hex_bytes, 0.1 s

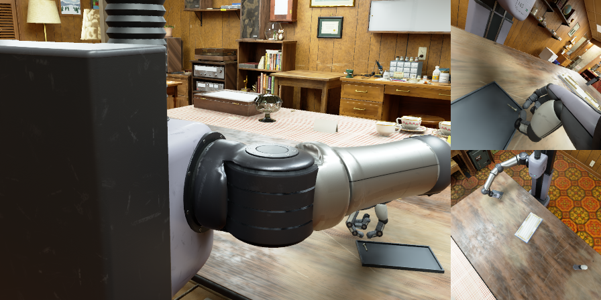R 294 421 812, -8 97 -24, -100 -7 5, 0, tips 15 30 91, 16 48 91, 5 36 62, -8 34 55. Base. Camera 438, 0 27 96, 100 -1 0

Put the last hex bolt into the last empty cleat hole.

82080C831800800800FFF800800800800800800800800800800800800800800800
